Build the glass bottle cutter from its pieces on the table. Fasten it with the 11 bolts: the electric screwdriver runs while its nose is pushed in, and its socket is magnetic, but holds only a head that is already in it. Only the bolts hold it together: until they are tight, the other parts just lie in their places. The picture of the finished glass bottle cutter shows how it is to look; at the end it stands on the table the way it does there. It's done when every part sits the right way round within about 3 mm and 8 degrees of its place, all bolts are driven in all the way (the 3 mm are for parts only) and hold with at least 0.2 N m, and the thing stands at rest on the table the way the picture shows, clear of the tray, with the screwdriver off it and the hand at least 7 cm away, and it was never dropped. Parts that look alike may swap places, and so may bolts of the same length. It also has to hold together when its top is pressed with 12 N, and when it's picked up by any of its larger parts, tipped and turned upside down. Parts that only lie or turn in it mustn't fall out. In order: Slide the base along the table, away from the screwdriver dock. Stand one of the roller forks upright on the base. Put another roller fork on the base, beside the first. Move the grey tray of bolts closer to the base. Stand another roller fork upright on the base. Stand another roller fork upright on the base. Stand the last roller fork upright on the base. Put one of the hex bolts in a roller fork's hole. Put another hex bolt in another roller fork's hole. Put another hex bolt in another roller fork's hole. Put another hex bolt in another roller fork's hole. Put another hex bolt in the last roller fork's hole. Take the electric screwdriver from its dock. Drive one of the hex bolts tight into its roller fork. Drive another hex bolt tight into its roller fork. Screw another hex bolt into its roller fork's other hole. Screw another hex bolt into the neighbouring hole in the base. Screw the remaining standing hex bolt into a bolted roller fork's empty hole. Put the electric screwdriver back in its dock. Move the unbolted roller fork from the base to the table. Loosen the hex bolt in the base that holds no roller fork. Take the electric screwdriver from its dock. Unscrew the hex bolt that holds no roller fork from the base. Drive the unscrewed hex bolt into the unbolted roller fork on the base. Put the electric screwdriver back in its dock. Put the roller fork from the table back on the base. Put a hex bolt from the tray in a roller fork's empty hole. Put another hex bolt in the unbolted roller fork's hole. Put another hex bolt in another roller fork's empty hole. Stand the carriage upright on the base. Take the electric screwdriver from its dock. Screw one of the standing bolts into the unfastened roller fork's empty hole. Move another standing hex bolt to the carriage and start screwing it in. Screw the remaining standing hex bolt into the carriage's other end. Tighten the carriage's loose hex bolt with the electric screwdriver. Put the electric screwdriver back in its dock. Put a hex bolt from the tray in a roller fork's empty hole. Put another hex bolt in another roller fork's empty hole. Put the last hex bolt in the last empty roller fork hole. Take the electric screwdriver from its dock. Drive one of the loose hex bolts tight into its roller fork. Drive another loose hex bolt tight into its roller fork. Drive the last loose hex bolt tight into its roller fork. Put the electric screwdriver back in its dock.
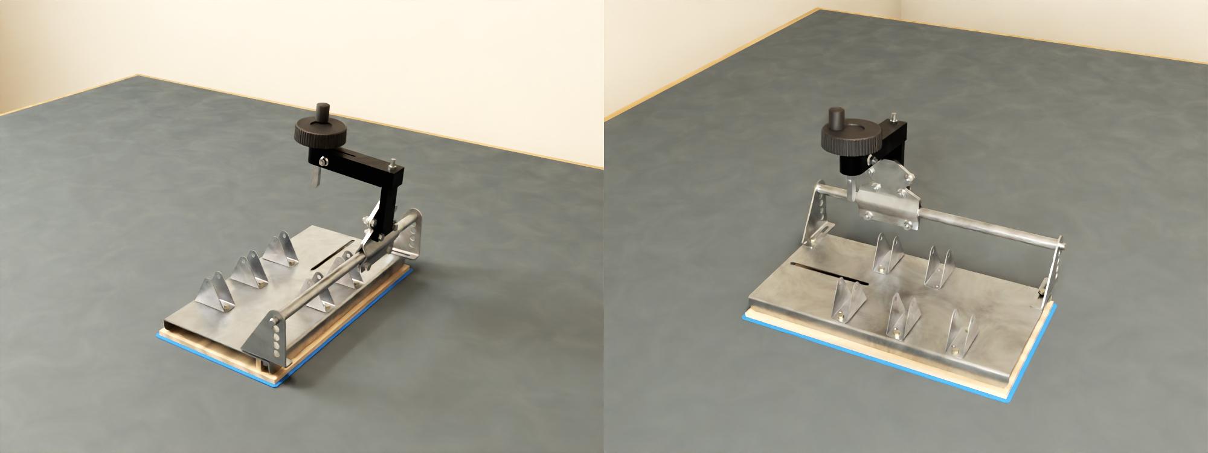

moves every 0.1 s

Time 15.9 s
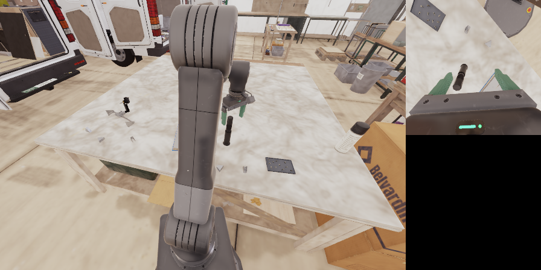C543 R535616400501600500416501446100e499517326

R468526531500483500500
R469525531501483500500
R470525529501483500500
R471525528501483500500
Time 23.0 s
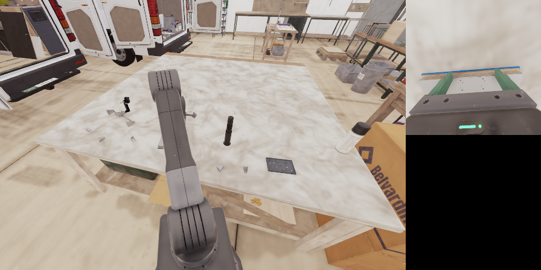C543 R466678445501600500495500400100e467558374

R502479499
R502486500
hold
R500497500
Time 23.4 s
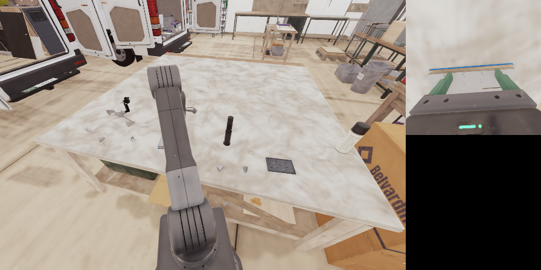C543 R466670446500600500496500400100e469555372

hold
R500499499
hold
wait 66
R501498499
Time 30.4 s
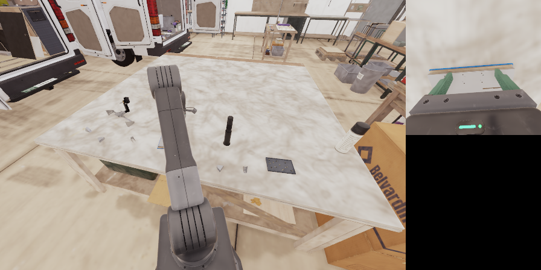C543 R466670446500600500496500400100e469555372

R502496498
R505493494500501498460
R512490486500503496460
R519488476500506494460
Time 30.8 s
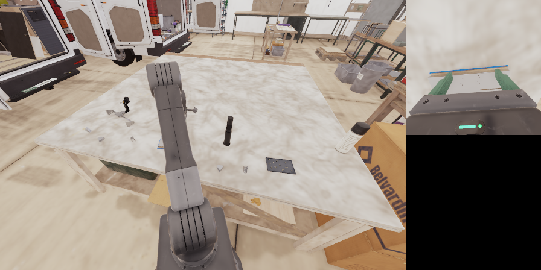C543 R470667442504600500493500400099e469552370

R528486467499508492500
R534487462498509489466
R537490460498509488500
R537494459498509489500
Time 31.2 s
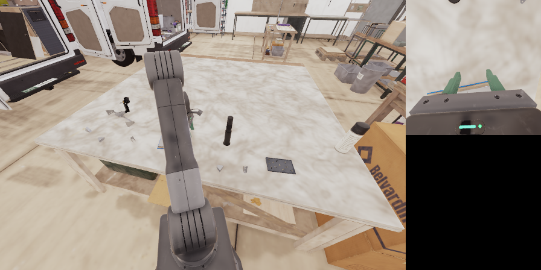C543 R484662426519598497480501402060e472542362

R536497458497510489500
R536500458496510489500
R536501459496509489500
R536502460496509489500
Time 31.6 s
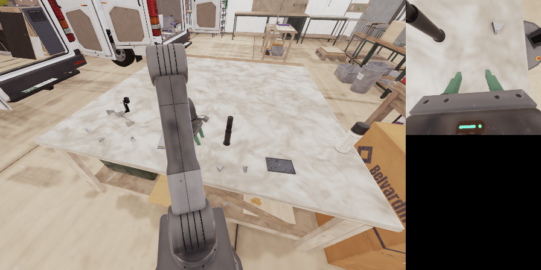C543 R499662409532594488466500406056e476537357

R535504459496510489500
R535508459495510489500
R533510459495509489500
R532511460495509490500
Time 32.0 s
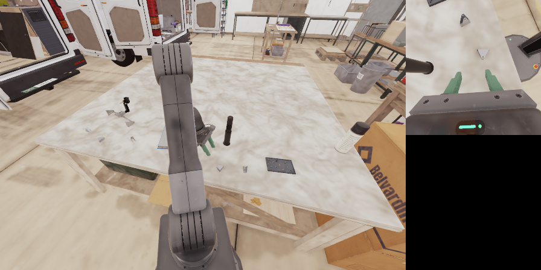C543 R513666392544587477453500412056e479536357

R530511460495509491500
R526512464495508491500
R520513473496506493500
R514513482497505496500
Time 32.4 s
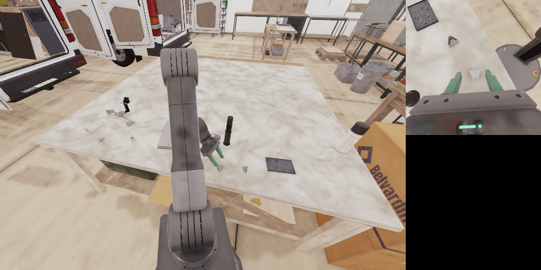C543 R523671378550580467444500417056e483540362

R508510491498503498500
R503506496
hold
hold
hold
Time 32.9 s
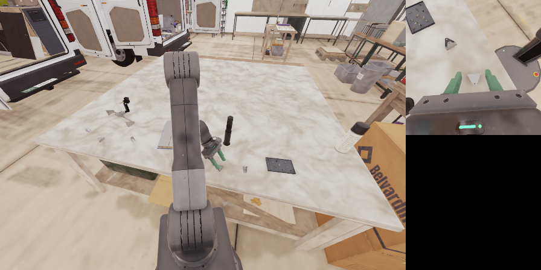C543 R524674377550579465443500418056e484543365

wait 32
R500500499
R500502499
R500505499
R500509499
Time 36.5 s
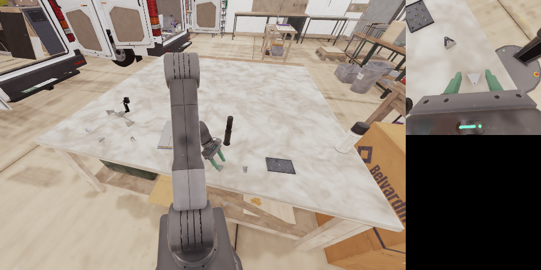C543 R524675377550579465443500418056e484544366

R500512498
R500512498
R500512498500499500500
R500510499
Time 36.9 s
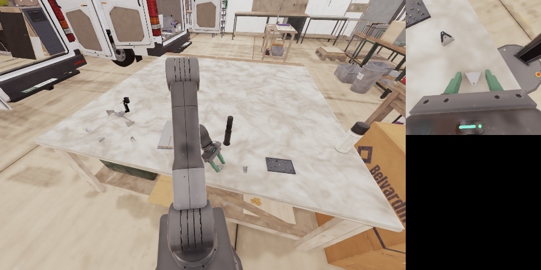C543 R524681376551579465443500418056e484548369

R500508499
R500505499
hold
R500500499
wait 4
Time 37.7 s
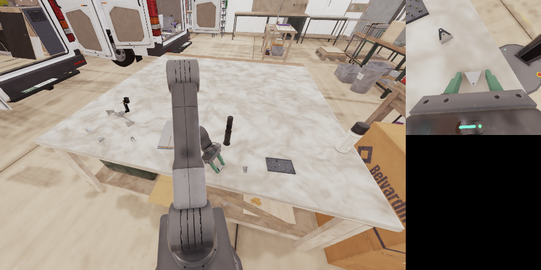C543 R524683376551579465443500418056e484550371

R500500500501500500460
R500500500501500500460
R500499499500500500460
R500499499500500500460
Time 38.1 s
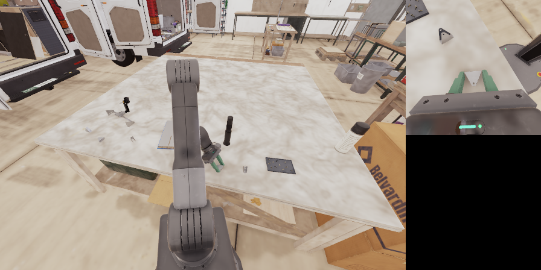C543 R524683376551579465443500418041e484550371

R500499499500500500490
R500499499500500500490
R500499499500500500490
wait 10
R500498500
R500497500501500501500
R501495499502500503500
R501494498504500506500
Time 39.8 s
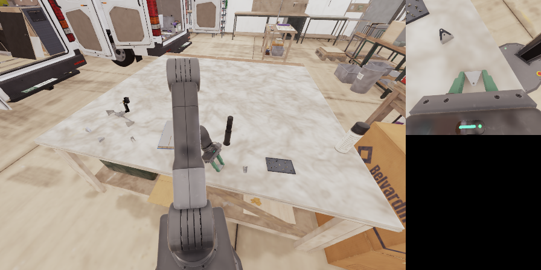C543 R525682377549580466443500418041e485548369

R501495498507500509500
R500496499509500512500
R500497498509500514500
R501497499510500515500
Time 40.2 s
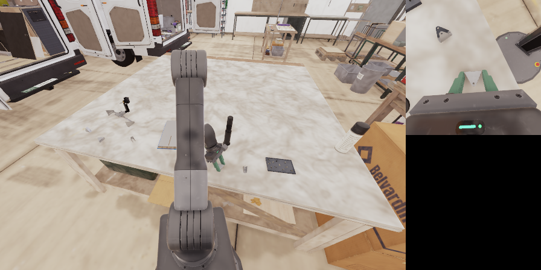C543 R525680376535591476443500418041e491541363

R501496499510500515500
R500496499510500515500
R500497498510500515500
R501498499511501515500
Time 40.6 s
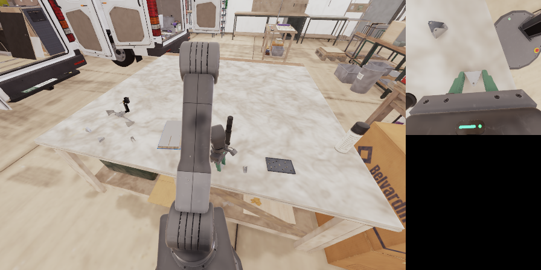C543 R525679376514599490443500418041e498535356

R501499499511501515500
R501500499510500515500
R500500498510499515500
R499500498510500515500
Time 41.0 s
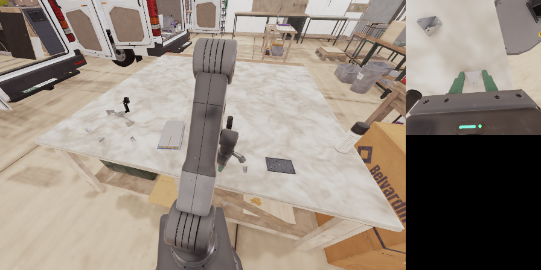C543 R525679376492599506443500418041e508532352

R499500498510500515500
R499502498510499515500
R500503498510499516500
R500503498510500516500
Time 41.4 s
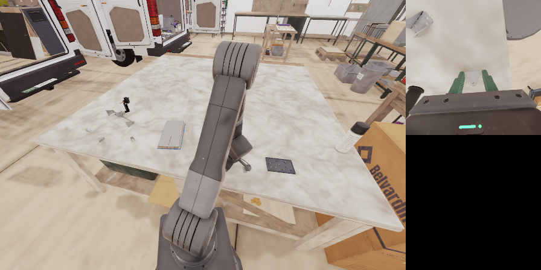C543 R525680375471594520443500418041e522534349

R500503499511500515500
R500503498510500514500
R501502499508500512500
R500502499506500508500
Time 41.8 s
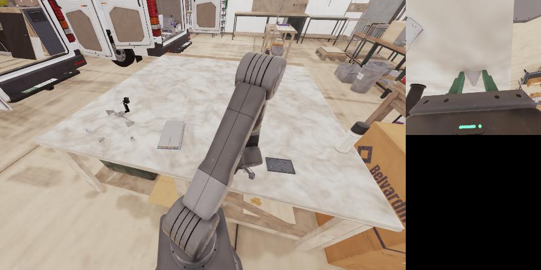C543 R526681375453582533443500418041e536541348

R499503500504500505500
R499503500
R499502500
R499501499
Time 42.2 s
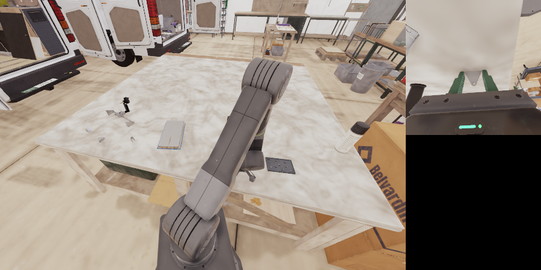C543 R526683375450579536443501418041e540543348

hold
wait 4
R500500499500499500515
hold
hold
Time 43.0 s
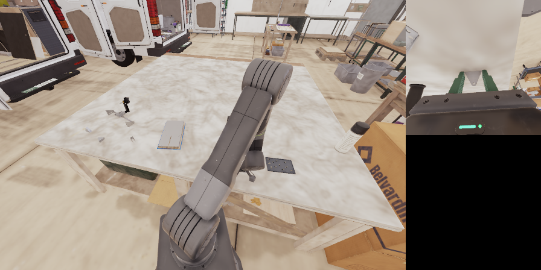C543 R526683375449578535443500418041e540544348

hold
hold
R499498499
R501495498
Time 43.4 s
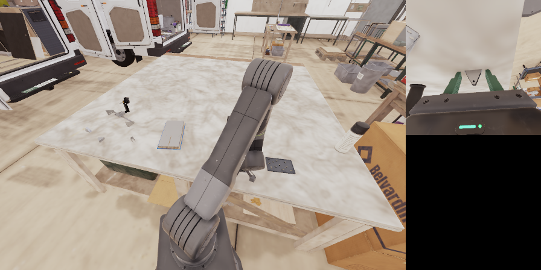C543 R526683375449579535443500418056e540544348

R504490497
R506486495
R505486495
R503488496
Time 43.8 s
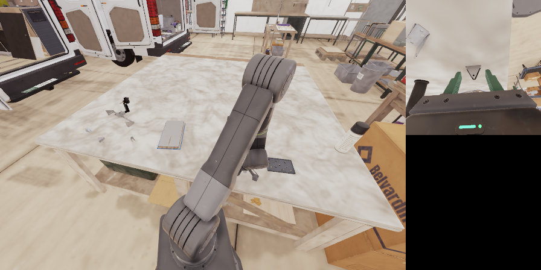C543 R528678373449579535443500418056e539540344

R501493498
R500497499
hold
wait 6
R499498499
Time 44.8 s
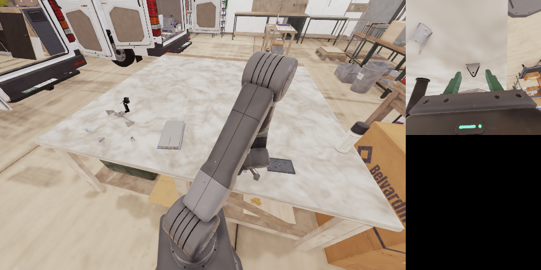C543 R529676373449579535443500418056e538538343

R499496499499498499478
R498494499498493497500
R497493499498487495500
R497494498497480492500
